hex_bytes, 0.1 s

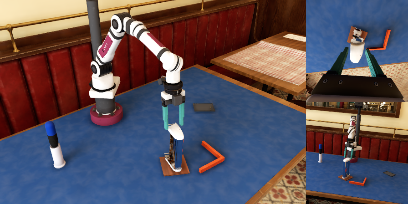R 79 603 820, 5 99 -11, 92 0 40, 54. Camera 804, 0 52 85, 100 0 0

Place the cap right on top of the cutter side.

8007FF7F280080080052E
